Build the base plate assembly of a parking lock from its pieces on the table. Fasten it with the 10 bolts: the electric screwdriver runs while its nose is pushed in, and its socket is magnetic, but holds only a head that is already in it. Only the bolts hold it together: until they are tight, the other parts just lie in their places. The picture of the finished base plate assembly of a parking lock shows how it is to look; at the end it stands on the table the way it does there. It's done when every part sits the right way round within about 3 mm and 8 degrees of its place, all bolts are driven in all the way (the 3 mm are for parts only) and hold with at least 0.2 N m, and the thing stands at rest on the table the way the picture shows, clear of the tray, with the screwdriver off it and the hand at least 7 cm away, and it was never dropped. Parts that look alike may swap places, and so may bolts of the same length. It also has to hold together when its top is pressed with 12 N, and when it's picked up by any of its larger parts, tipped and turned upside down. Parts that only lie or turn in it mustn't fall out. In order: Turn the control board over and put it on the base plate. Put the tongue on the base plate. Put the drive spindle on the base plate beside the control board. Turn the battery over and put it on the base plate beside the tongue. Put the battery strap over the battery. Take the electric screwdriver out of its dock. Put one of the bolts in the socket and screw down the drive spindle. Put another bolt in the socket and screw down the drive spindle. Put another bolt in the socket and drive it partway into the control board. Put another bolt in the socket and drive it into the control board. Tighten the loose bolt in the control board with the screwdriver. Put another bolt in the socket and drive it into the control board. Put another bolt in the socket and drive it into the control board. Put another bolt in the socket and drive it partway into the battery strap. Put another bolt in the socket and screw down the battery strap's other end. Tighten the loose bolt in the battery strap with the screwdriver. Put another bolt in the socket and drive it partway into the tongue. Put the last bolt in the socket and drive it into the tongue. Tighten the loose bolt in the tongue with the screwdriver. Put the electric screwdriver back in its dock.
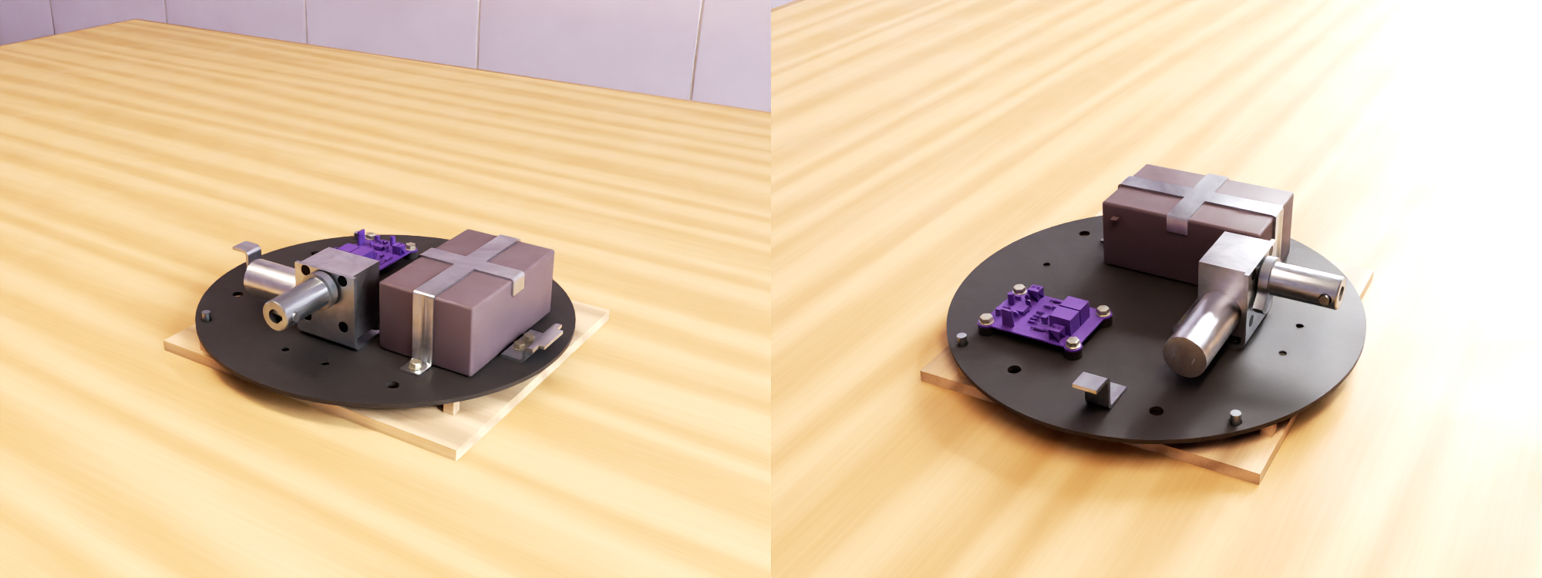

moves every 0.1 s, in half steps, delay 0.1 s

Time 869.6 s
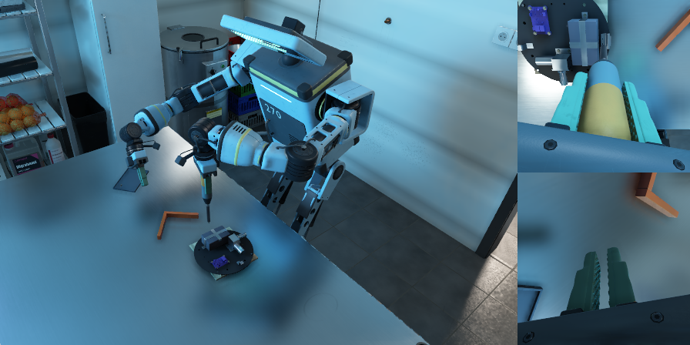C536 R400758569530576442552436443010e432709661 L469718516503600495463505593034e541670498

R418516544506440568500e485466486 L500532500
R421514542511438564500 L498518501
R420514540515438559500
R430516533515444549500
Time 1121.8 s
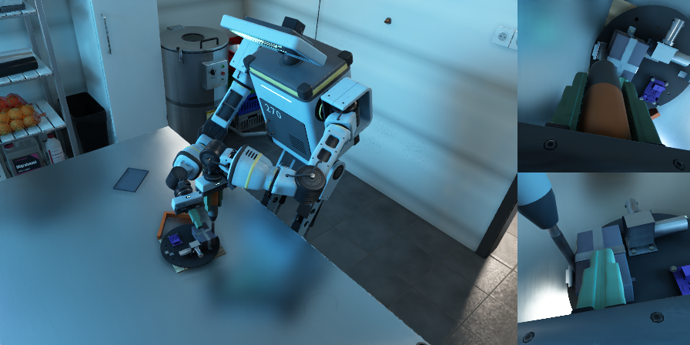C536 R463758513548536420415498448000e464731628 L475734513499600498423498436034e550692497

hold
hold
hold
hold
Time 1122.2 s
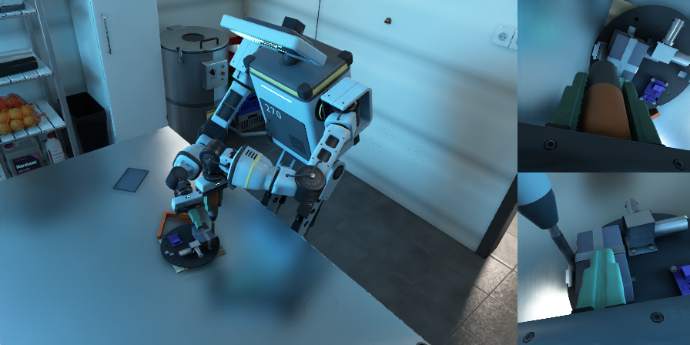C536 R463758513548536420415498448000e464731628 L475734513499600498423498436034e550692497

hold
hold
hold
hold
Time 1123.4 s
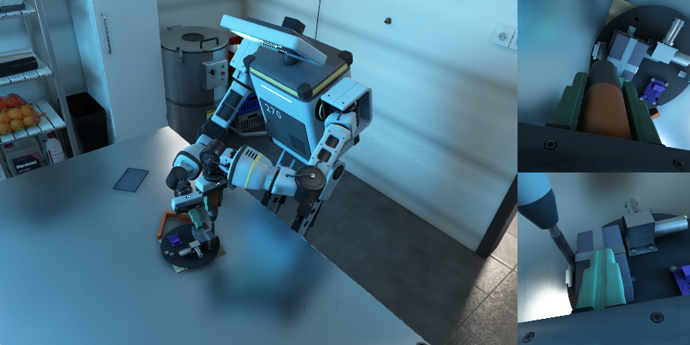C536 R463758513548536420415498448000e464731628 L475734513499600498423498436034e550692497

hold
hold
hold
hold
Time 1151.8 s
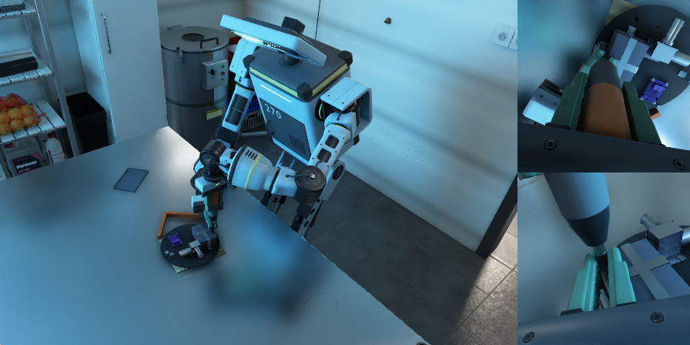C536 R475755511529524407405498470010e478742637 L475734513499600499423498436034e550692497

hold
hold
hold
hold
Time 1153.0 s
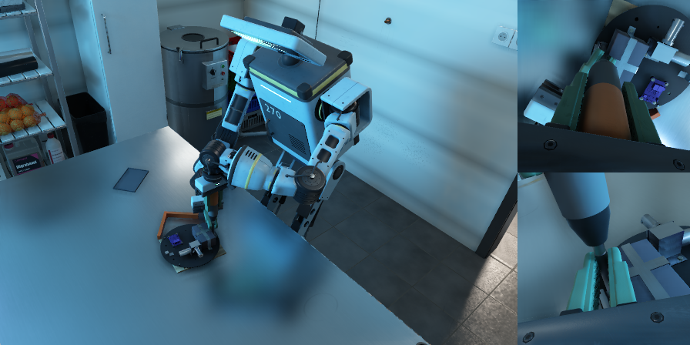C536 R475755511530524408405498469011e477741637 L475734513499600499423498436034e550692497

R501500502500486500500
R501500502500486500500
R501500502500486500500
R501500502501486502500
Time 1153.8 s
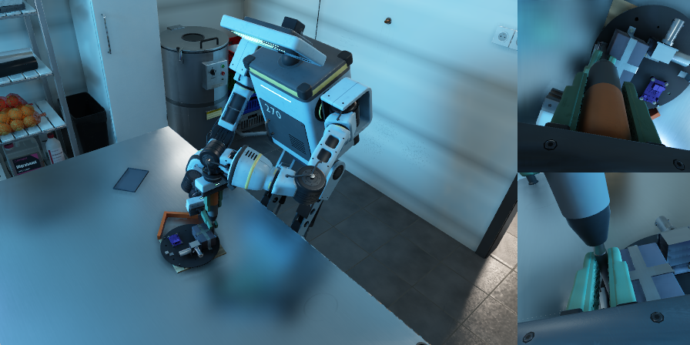C536 R476755511546524415412498452011e473737632 L475734513499600499423498436034e550692497

hold
hold
hold
hold
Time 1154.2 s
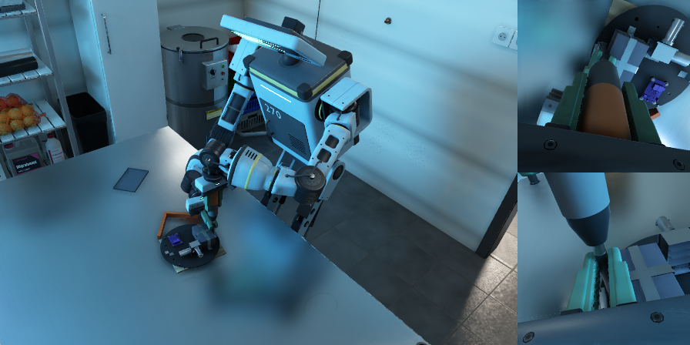C536 R476755512547524415413498452011e473737632 L475734513499600499423498436034e550692497

hold
hold
hold
hold
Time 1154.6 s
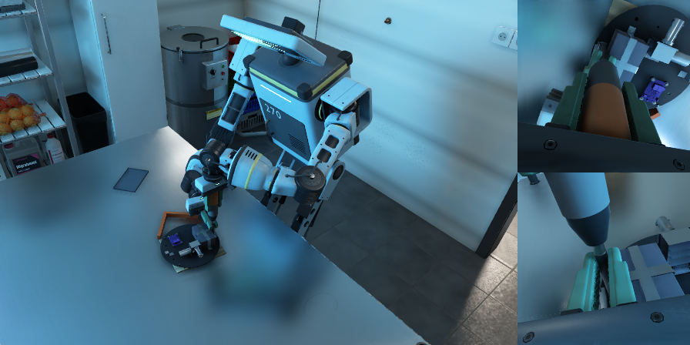C536 R476755512547524415413498452011e473737632 L475734513499600499423498436034e550692497

hold
hold
hold
hold
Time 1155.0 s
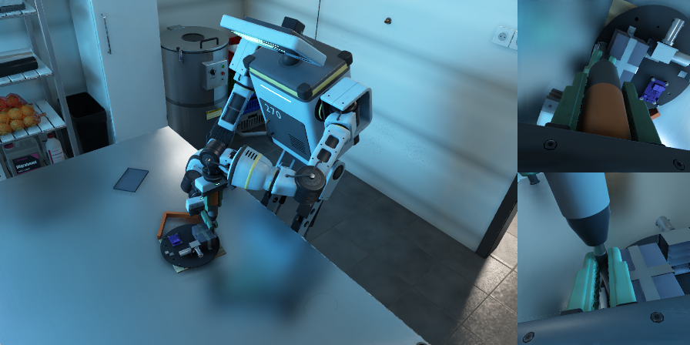C536 R476755512547524415413498452011e473737632 L475734513499600499423498436034e550692497

hold
hold
hold
hold
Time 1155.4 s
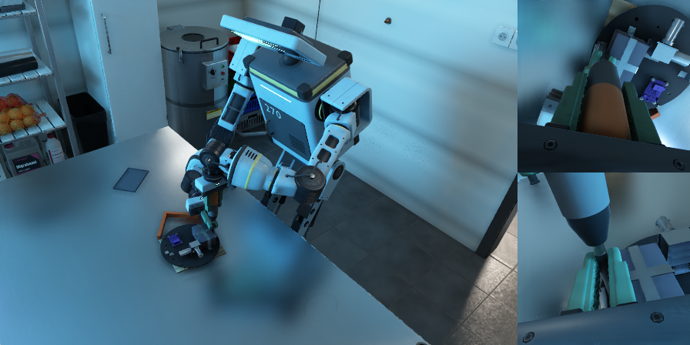C536 R476755512547524415413498452011e473737632 L475734513499600499423498436034e550692497

hold
hold
hold
hold
hold
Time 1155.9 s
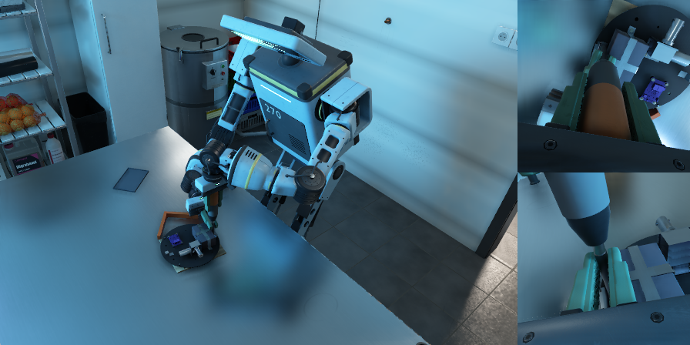C536 R476755512547524415413498452011e473737632 L475734513499600499423498436034e550692497

hold
hold
hold
hold
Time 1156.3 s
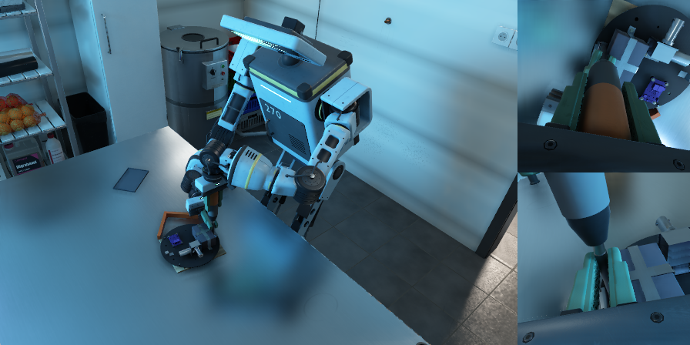C536 R476755512547524415413498452011e473737632 L475734513499600499423498436034e550692497

hold
hold
hold
hold
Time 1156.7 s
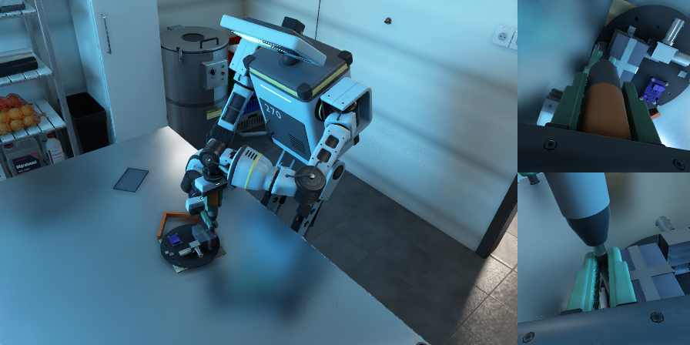C536 R476755512547524415413498452011e473737632 L475734513499600499423498436034e550692497

hold
hold
hold
hold
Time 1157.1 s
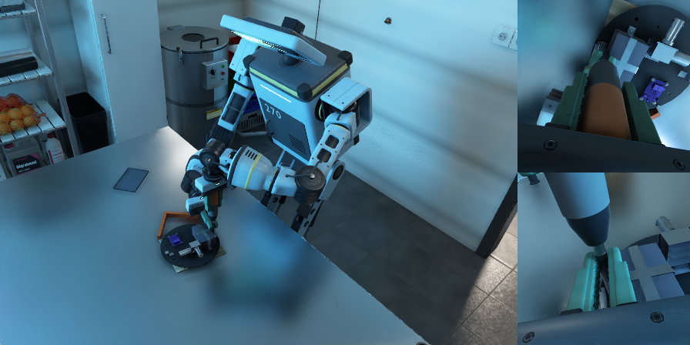C536 R476755512547524415413498452011e473737632 L475734513499600499423498436034e550692497

hold
hold
hold
hold
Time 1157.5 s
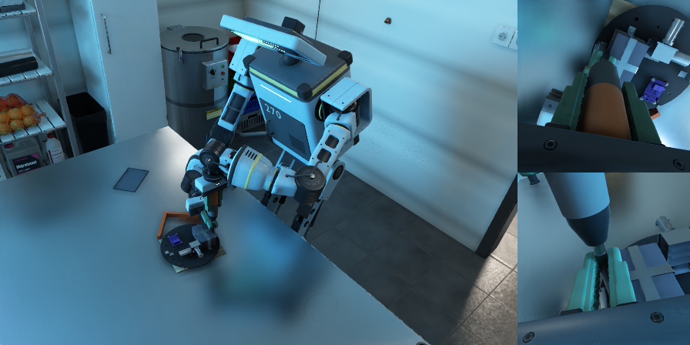C536 R476755512547524415413498452011e473737632 L475734513499600499423498436034e550692497

hold
hold
hold
hold
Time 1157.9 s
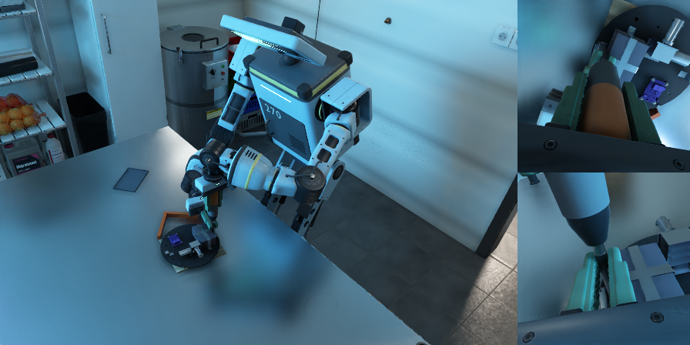C536 R476755512547524415413498452011e473737632 L475734513499600499423498436034e550692497

hold
hold
hold
hold
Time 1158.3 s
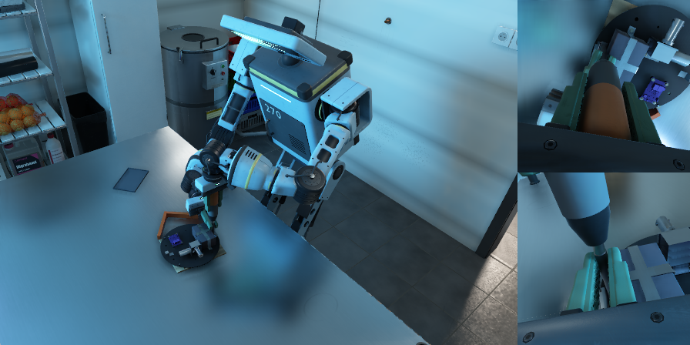C536 R476755512547524415413498452011e473737632 L475734513499600499423498436034e550692497

hold
hold
hold
hold
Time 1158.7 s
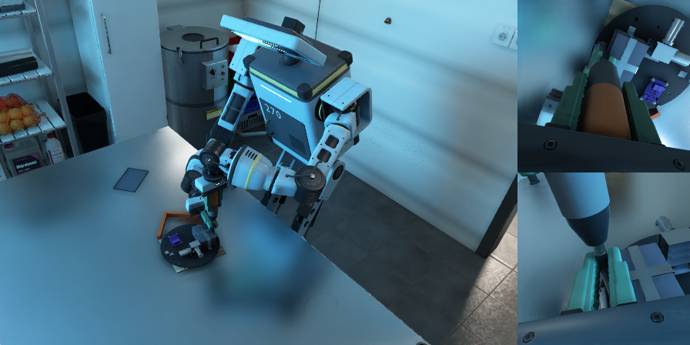C536 R476755512547524415413498452011e473737632 L475734513499600499423498436034e550692497

hold
hold
hold
R501500502500498500515
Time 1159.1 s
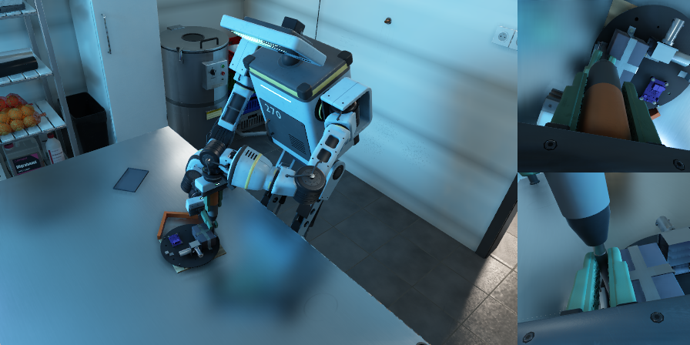C536 R476755512547524415413498452011e473737632 L475734513499600499423498436034e550692497

R501500502500498500512
hold
hold
hold
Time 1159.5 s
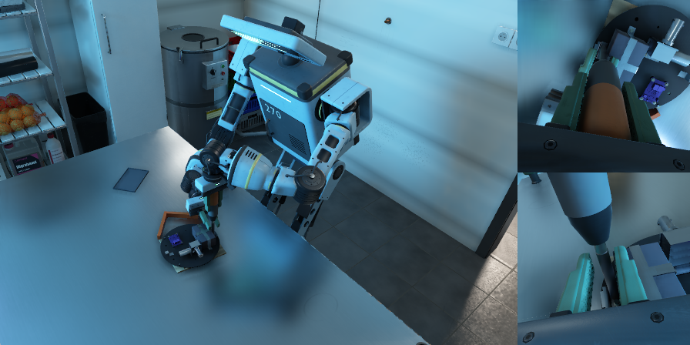C536 R476756512547524415413498451023e473737632 L475734513499600499423498436034e550692497

R499500498
hold
hold
hold
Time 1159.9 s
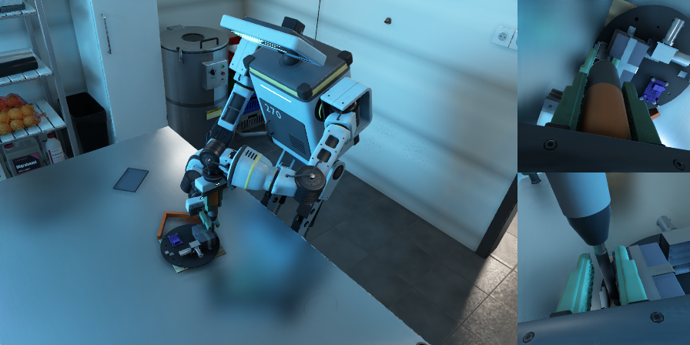C536 R476756512547524415413498451023e473737632 L475734513499600499423498436034e550692497

hold
hold
hold
hold
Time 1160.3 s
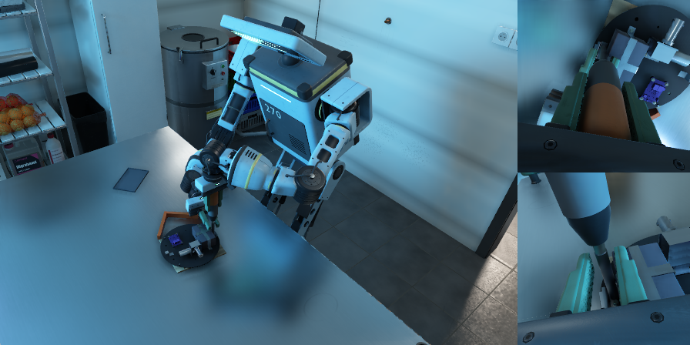C536 R476755512547524415413498451023e473737632 L475734513499600499423498436034e550692497

hold
hold
hold
hold
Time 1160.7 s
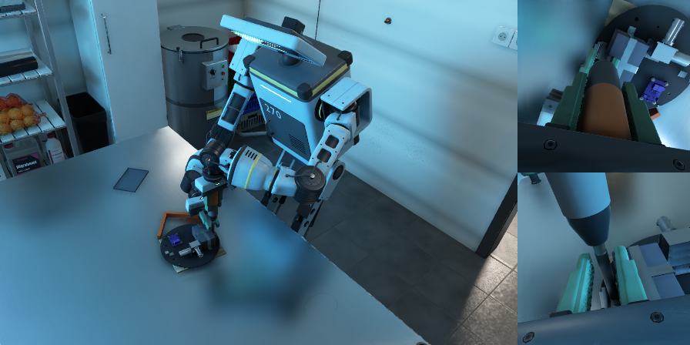C536 R476755512547524415413498451023e473737632 L475734513499600499423498436034e550692497

hold
hold
L500498500
L500496500
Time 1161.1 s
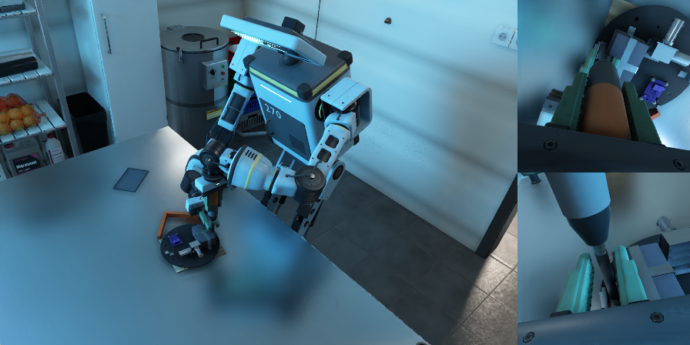C536 R476755512547524415413498451023e473737632 L475734513499600499423498436034e550692497

L500494500
L500492500
hold
L500488500
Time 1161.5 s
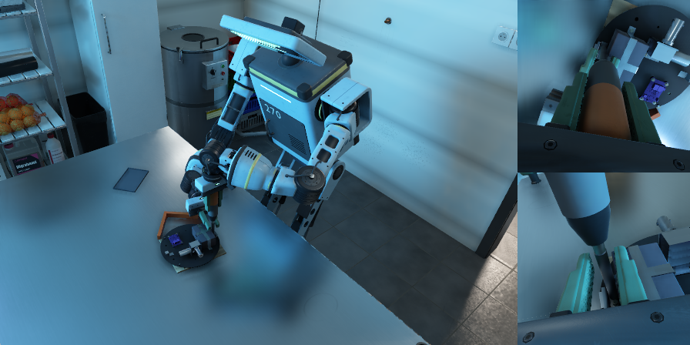C536 R476756511547524415413498451023e473737632 L475734513499600499423498436034e550692497

hold
L501486502
L501486502
L500486500
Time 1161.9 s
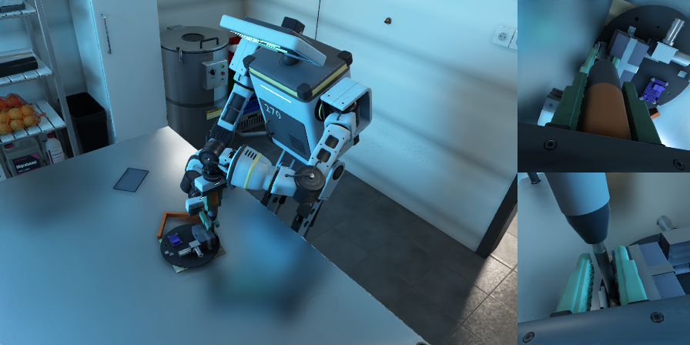C536 R476755511547524415413498451023e473737632 L475733513499600499423498436034e550692497

L500486503
L501498502
L501500502500500503500
hold
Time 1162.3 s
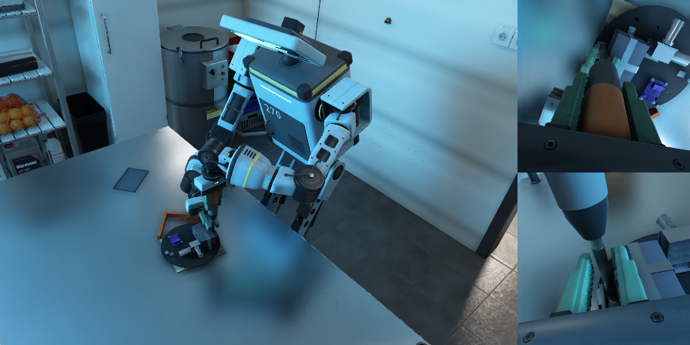C536 R476755511547524415413498451023e473737632 L475733513500600499423499436034e549691497

hold
hold
hold
hold
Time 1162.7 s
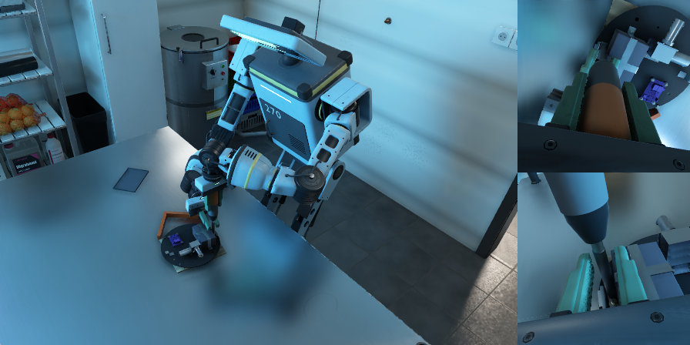C536 R476756511547524415413498451023e473737632 L475733513500600499423499436034e550692497

hold
hold
hold
hold
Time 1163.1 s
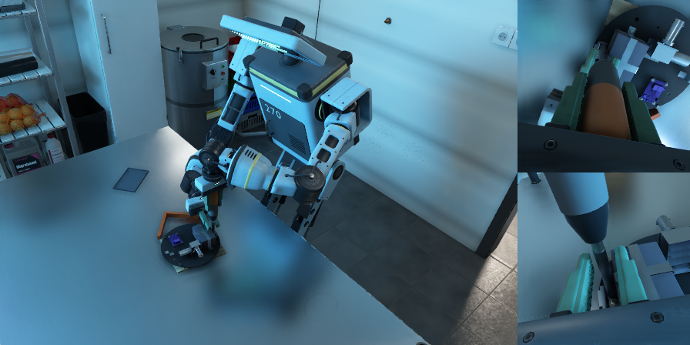C536 R476756511547524415413498451023e473737632 L475733513500600499423499436034e550692497

hold
hold
hold
hold
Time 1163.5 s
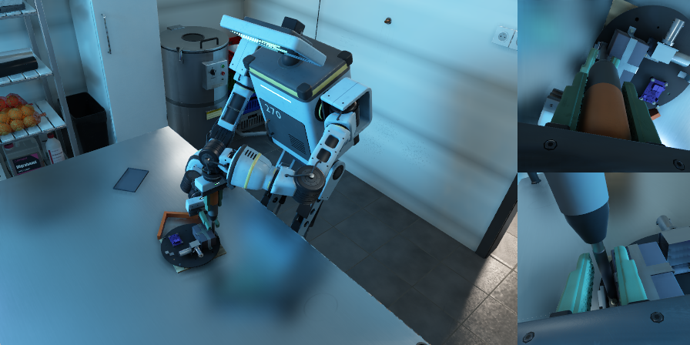C536 R476756511547524415413498451023e473737632 L475733513500600499423499436034e550692497

hold
hold
hold
hold
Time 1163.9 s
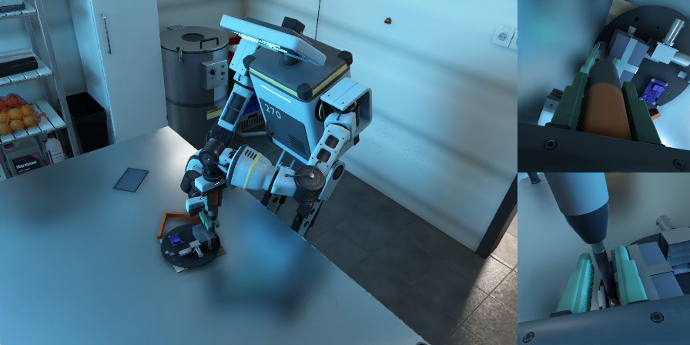C536 R476756511547524415413498451023e473737632 L475733513500600499423499436034e550692497

hold
hold
hold
hold
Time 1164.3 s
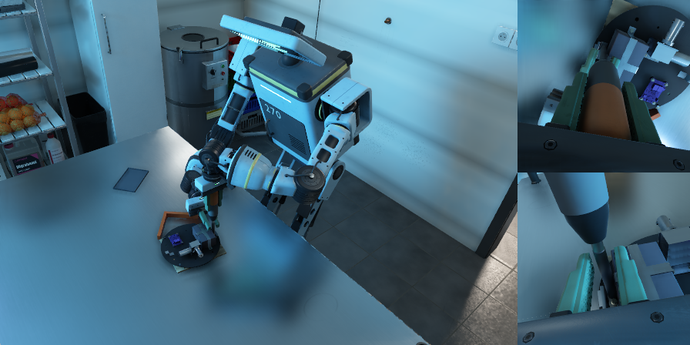C536 R476756511547524415413498451023e473737632 L475733513500600499423499436034e550692497

hold
hold
hold
hold
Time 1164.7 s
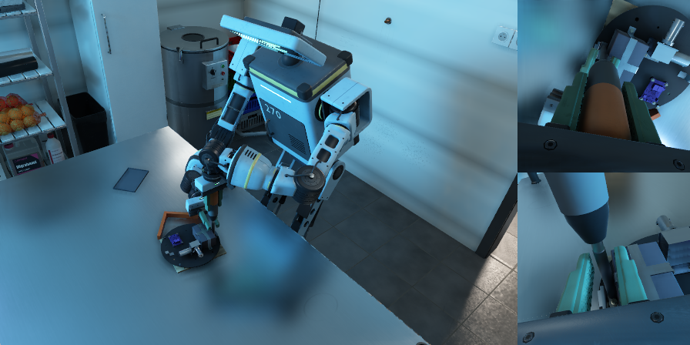C536 R476756511547524415413498451023e473737632 L475733513500600499423499436034e550692497

hold
hold
hold
hold
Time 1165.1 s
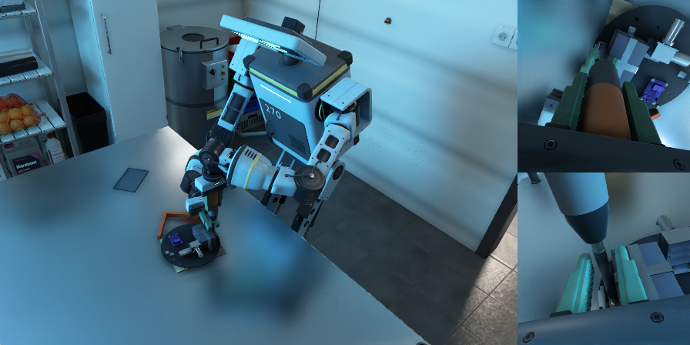C536 R476756511547524415413498451023e473737632 L475733513500600499423499436034e550692497

hold
hold
hold
hold
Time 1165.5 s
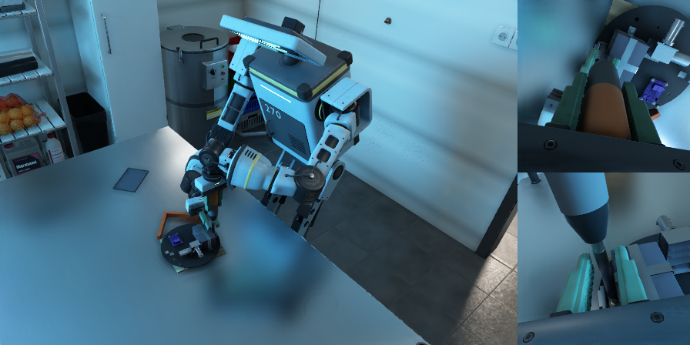C536 R476756511547524415413498451023e473737632 L475733513500600499423499436034e550692497

hold
hold
hold
hold
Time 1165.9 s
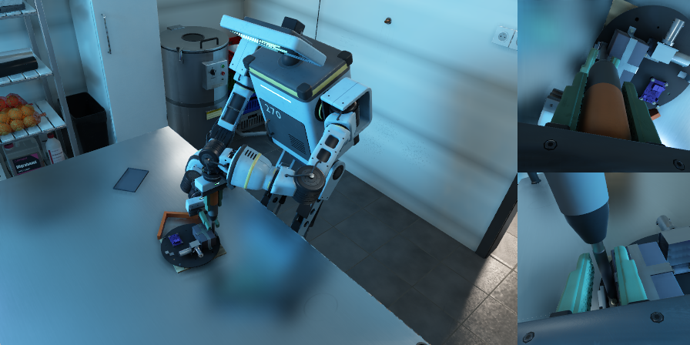C536 R476756511547524415413498451023e473737632 L475733513500600499423499436034e550692497

hold
hold
hold
hold
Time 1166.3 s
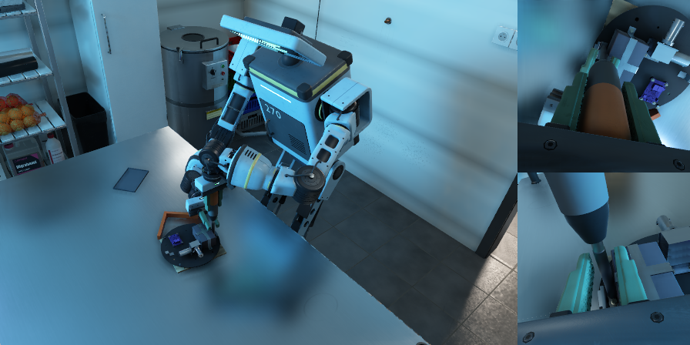C536 R476756511547524415413498451023e473737632 L475733513500600499423499436034e550692497

hold
hold
hold
hold
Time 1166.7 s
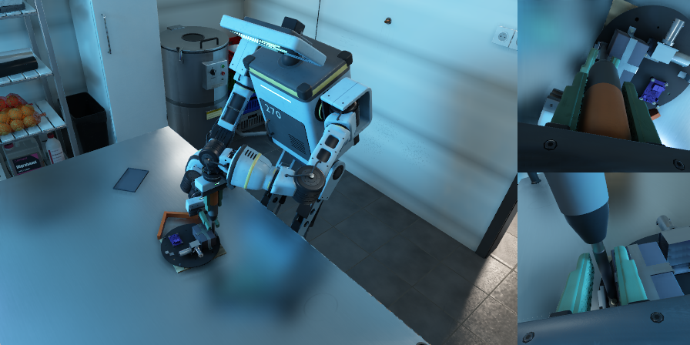C536 R476756511547524415413498451023e473737632 L475733513500600499423499436034e550692497

hold
hold
hold
hold
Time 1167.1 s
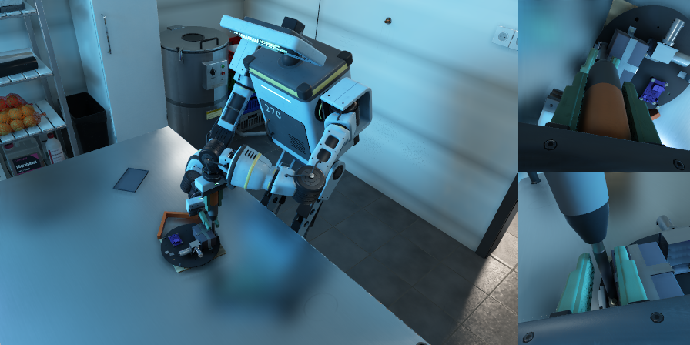C536 R476756511547524415413498451023e473737632 L475733513500600499423499436034e550692497

hold
hold
hold
hold
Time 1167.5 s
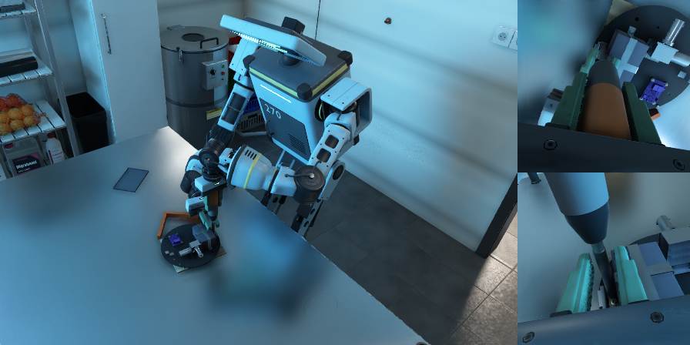C536 R476756511547524415413498451023e473737632 L475733513500600499423499436034e550692497

hold
hold
hold
hold
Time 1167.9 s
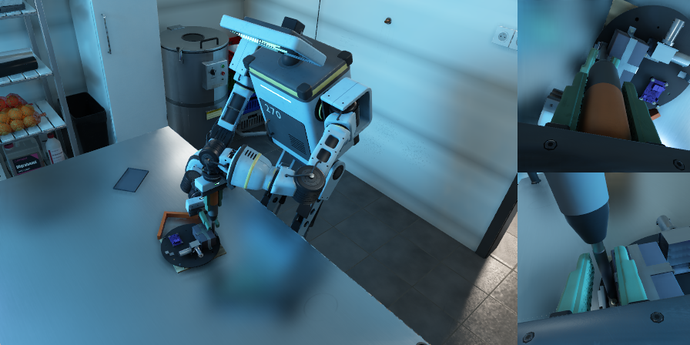C536 R476756511547524415413498451023e473737632 L475733513500600499423499436034e550692497

hold
hold
hold
hold
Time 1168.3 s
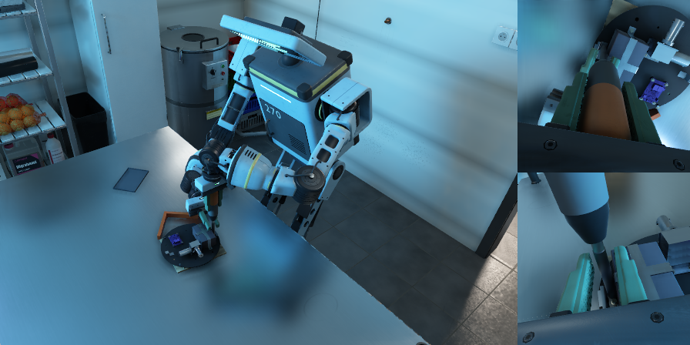C536 R476756511547524415413498451023e473737632 L475733513500600499423499436034e550692497

hold
hold
hold
hold
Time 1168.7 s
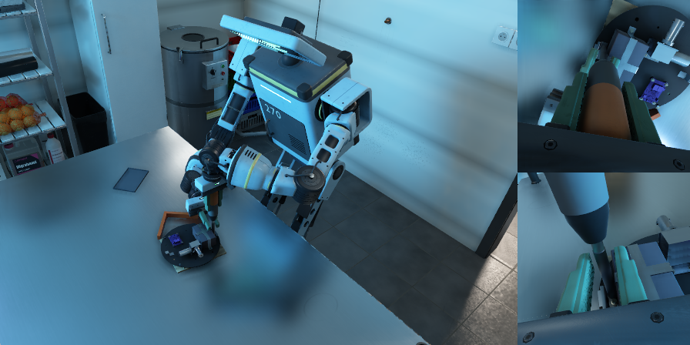C536 R476756511547524415413498451023e473737632 L475733513500600499423499436034e550692497

hold
hold
hold
hold
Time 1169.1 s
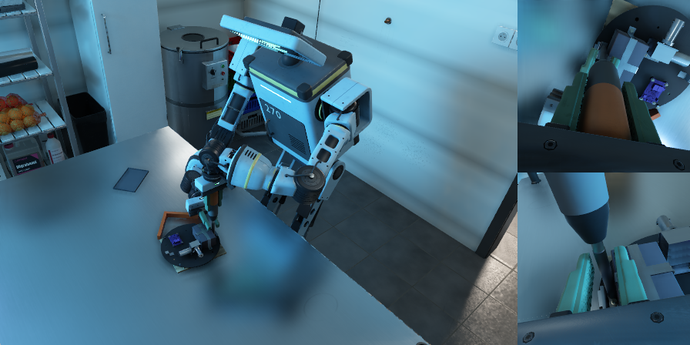C536 R476756511547524415413498451023e473737632 L475733513500600499423499436034e550692497

hold
L498494501
L498496501
L498498501
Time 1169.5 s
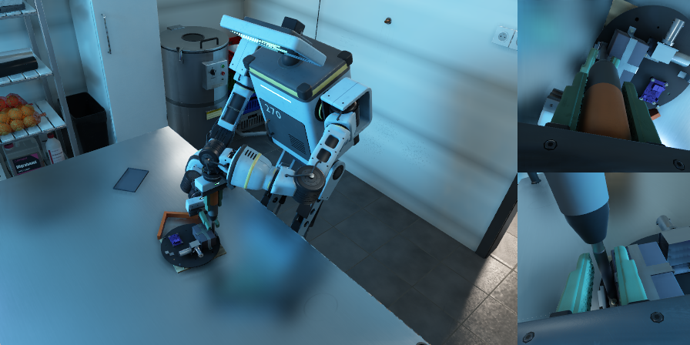C536 R476756511547524415413498451023e473737632 L475733513500600499423499436034e550692497

L500498500
L500500500
hold
hold
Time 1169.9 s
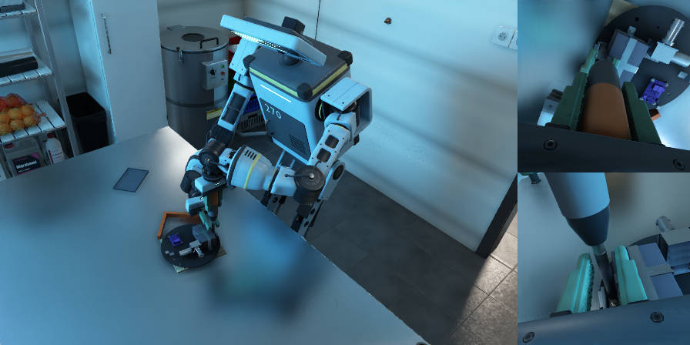C536 R476756512547524415413498451023e473737632 L475734513500600499423499436034e550692497

L500502500
hold
hold
hold
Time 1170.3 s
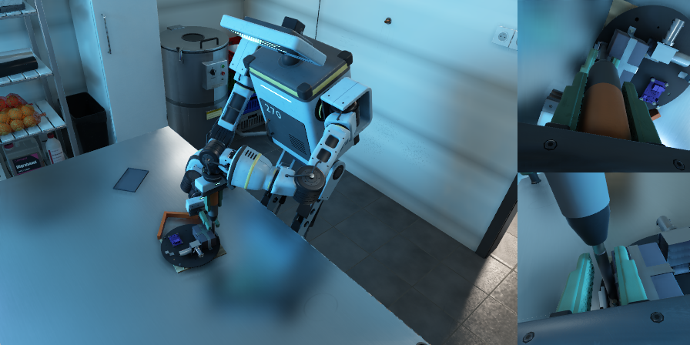C536 R476756512547524415413498451023e473737632 L475734513499600499423499436034e550692497

hold
hold
hold
hold
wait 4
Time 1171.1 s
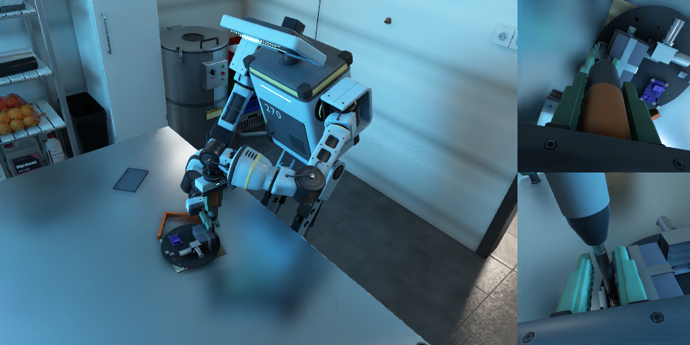C536 R476756512547524415413498451023e473737632 L475734513499600499423499436034e550692497

hold
hold
hold
hold
hold
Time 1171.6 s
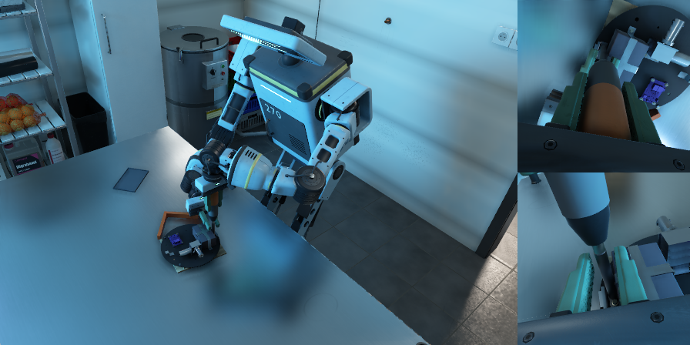C536 R476756512547524415413498451023e473737632 L475734513499600498423498436034e550692497

hold
hold
hold
hold
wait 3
